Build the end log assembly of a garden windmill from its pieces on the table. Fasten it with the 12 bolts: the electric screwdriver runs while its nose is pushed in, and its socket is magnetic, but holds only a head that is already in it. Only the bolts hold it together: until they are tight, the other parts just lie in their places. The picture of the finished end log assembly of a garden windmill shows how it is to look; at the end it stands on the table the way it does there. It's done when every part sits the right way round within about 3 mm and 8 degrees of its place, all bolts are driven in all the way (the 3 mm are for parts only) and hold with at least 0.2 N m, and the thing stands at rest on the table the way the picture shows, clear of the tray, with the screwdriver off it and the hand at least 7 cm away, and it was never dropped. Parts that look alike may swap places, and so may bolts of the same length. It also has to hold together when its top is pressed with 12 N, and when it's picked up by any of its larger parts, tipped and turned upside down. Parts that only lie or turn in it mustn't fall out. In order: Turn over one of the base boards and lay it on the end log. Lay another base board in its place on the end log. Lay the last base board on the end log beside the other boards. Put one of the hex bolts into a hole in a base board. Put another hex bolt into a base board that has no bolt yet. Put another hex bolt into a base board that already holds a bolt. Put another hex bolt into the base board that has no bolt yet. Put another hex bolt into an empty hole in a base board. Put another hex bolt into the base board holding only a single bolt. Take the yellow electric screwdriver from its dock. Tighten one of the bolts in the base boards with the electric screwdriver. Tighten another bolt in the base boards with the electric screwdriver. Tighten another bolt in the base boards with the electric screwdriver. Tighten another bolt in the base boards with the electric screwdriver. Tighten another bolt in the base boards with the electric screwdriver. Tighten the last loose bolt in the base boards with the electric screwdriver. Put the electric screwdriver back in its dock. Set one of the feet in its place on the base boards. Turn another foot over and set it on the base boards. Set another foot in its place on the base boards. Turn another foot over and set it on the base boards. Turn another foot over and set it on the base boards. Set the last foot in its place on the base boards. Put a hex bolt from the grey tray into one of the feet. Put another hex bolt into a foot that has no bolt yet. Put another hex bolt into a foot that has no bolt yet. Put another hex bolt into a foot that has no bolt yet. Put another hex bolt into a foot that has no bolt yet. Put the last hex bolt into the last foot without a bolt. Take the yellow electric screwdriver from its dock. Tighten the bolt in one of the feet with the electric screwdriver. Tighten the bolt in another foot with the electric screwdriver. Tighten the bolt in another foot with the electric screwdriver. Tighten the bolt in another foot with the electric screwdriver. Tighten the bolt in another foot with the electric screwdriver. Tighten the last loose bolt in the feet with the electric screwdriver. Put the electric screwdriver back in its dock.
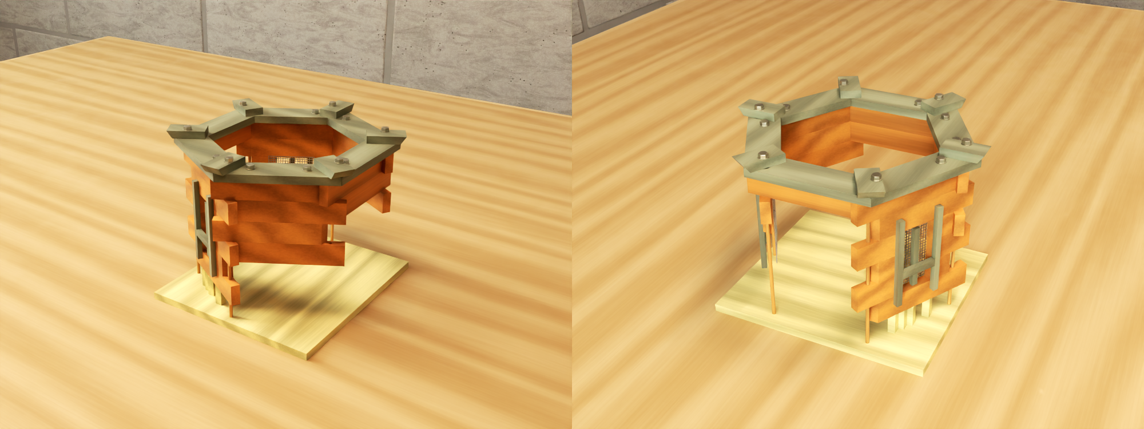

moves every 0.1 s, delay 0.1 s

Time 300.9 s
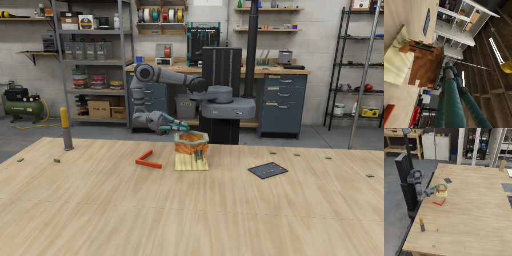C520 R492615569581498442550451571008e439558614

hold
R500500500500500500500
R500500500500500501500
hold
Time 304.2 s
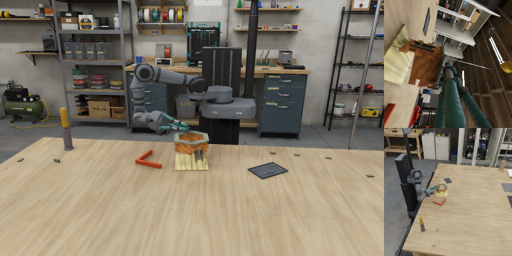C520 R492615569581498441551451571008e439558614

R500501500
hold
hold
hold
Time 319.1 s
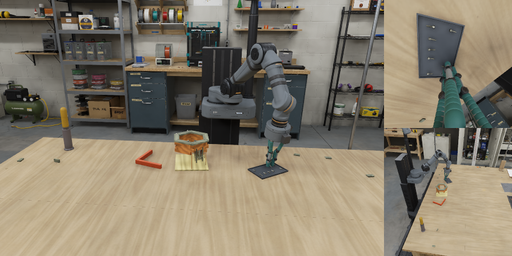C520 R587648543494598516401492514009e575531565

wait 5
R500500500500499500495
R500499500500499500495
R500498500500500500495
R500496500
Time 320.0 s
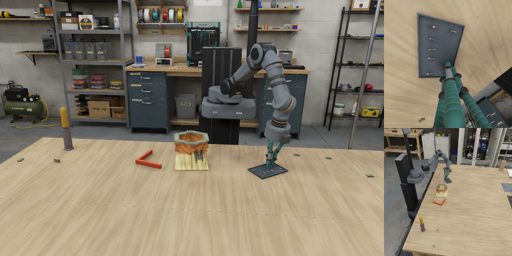C520 R587648543494598516401492514009e575531565

R499494500500501500500
R491489497497507498500
R481484493494515495500
R472480490493522492500
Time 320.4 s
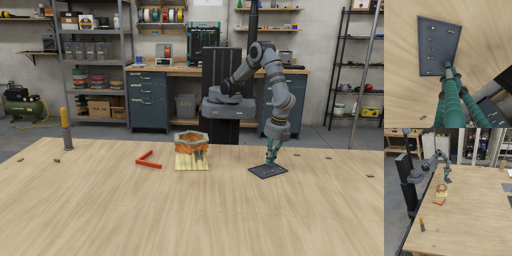C520 R586645542495599515402493518008e573528567

R468479488493526490500
R467478487494527488500
R466478488495527487500
R465478490496527486500
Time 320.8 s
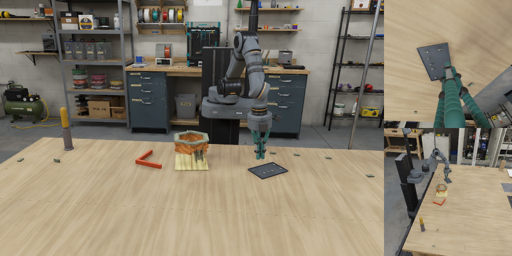C520 R573636537513599502415510552008e555518573

R463478492497527486500
R463477493498527485500
R464476493499526483500
R464475494501525482500
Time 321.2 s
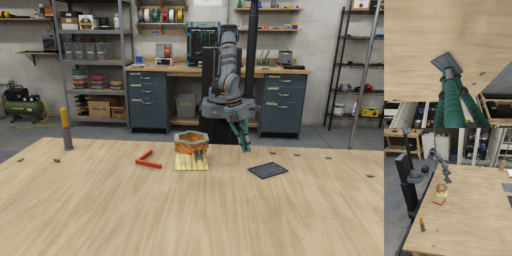C520 R556626534531594487448529580008e536512582

R463475497502525482500
R463474501503524481500
R463474504504523479500
R462476506505522478500
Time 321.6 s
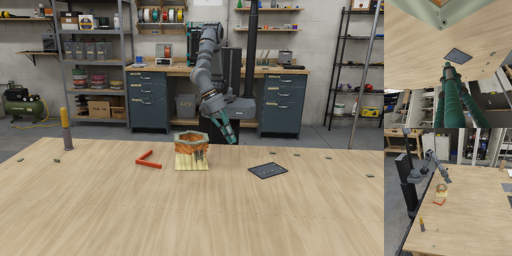C520 R540615533548583473490536593008e520510590

R461480509506521478500
R461486514507520477500
R461491519508518476500
R460492522509517475500
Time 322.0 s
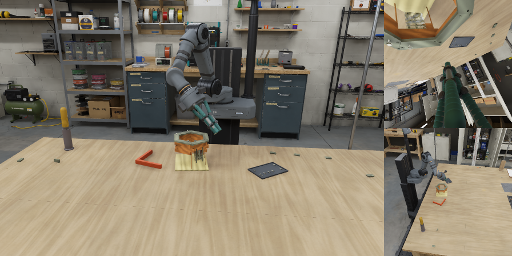C520 R523606537562568460531525592008e502511596

R460491523509516475500
R462491526510515475500
R463493528510513474500
R462493528511511474500
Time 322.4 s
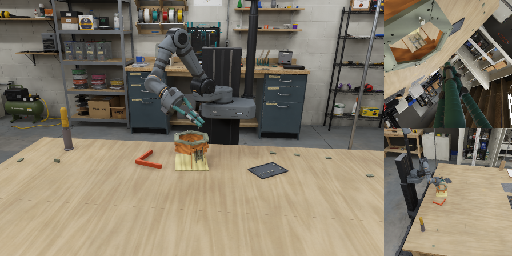C520 R506602547573548451558496581008e479518602

R461493527511510474500
R466495524509508477500
R473496520508506480500
R480498514506503485500
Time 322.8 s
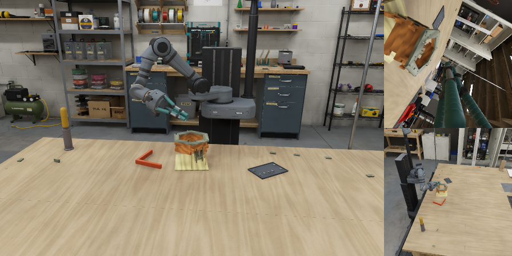C520 R490599559579526444562462569008e458528611

R486499510504502490500
R493500506503501494500
hold
hold
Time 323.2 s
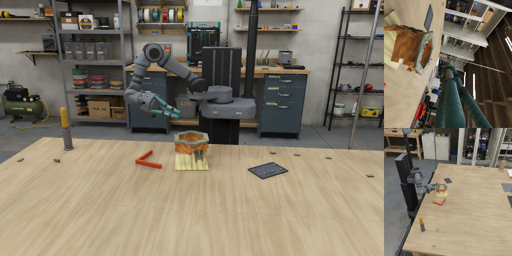C520 R483598564580516442556447563008e451534615

hold
hold
hold
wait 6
R500504500498500499500
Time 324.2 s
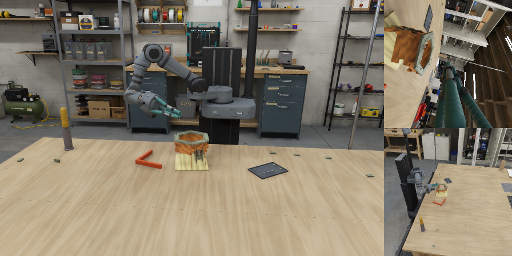C520 R483598564580516442556447563008e451534615

R501508500497500497500
R501511499497500495500
R500512499497500496500
R500513500497501496500
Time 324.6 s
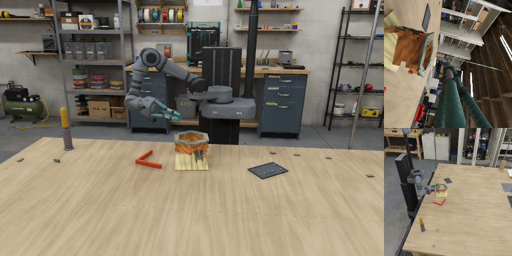C520 R484602564581510442553446566008e447540614

R501513500497501496500
R501512499497500496500
R501512499498500496500
R501512499498500497500
